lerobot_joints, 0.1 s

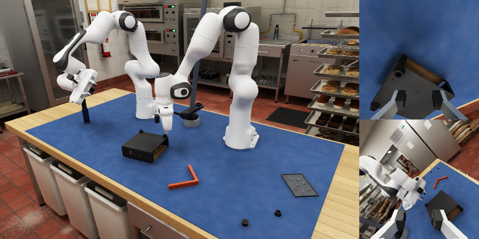R joints 9 5 -24 135 80 102 -96, 520 -262 336, 0 100 0, 71 0 -71, 38. L joints 49 -2 -9 156 -1 26 0, 366 95 138, 1 -1 -100, 67 75 0, 38. Camera 1257 891 717, -72 -57 -40, -61 79 -3
{"right_j1.pos": 8.9, "right_j2.pos": 5.1, "right_j3.pos": -24.4, "right_j4.pos": 134.9, "right_j5.pos": 79.5, "right_j6.pos": 101.6, "right_j7.pos": -96.0, "right_grip.pos": 48, "left_j1.pos": 49.3, "left_j2.pos": -2.0, "left_j3.pos": -8.6, "left_j4.pos": 155.8, "left_j5.pos": -0.7, "left_j6.pos": 25.7, "left_j7.pos": -0.5, "left_grip.pos": 47}

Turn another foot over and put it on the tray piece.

{"right_j1.pos": 8.9, "right_j2.pos": 5.1, "right_j3.pos": -24.4, "right_j4.pos": 134.9, "right_j5.pos": 79.5, "right_j6.pos": 101.6, "right_j7.pos": -96.0, "right_grip.pos": 48, "left_j1.pos": 45.2, "left_j2.pos": -5.4, "left_j3.pos": -11.8, "left_j4.pos": 155.7, "left_j5.pos": -1.7, "left_j6.pos": 29.5, "left_j7.pos": -1.3, "left_grip.pos": 47}
